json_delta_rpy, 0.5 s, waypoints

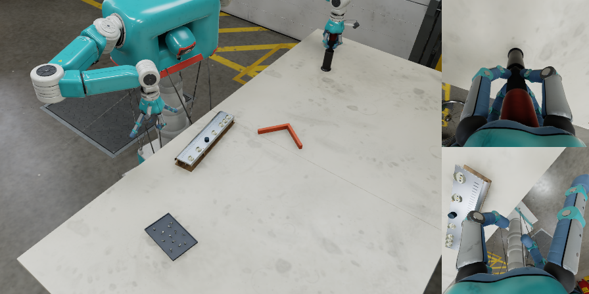R 341 -290 139, 0 0 -100, -100 -6 0, 30, tips 0 -22 111, 95 0 110, 0 22 111, -95 0 110. L 393 630 126, 0 0 -100, 99 -12 0, 23, tips 0 19 120, 18 0 120, 0 -17 120, -19 0 120. Base. Camera 1307 -829 1091, -54 47 -70, 66 75 0

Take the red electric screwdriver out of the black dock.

{"right": {"position": {"x": -0.7, "y": -0.4, "z": 0.2}, "thumb": {"thumb_x": 0.0, "thumb_y": 0.8, "thumb_z": 0.0}, "index": {"index_x": 2.0, "index_y": 0.0, "index_z": -2.0}, "middle": {"middle_x": 0.0, "middle_y": 0.1, "middle_z": -0.1}, "ring": {"ring_x": -2.1, "ring_y": 0.0, "ring_z": -2.1}}, "left": {"position": {"x": 0.6, "y": -1.9, "z": 73.2}, "rotation": {"roll": 0.1, "pitch": -0.2, "yaw": 0.0}, "grip": 0.06, "thumb": {"thumb_x": 0.0, "thumb_y": -19.9, "thumb_z": -12.0}, "index": {"index_x": -26.0, "index_y": 3.0, "index_z": -17.0}, "middle": {"middle_x": -2.0, "middle_y": 24.0, "middle_z": -15.0}, "ring": {"ring_x": 27.0, "ring_y": 3.0, "ring_z": -18.0}}}
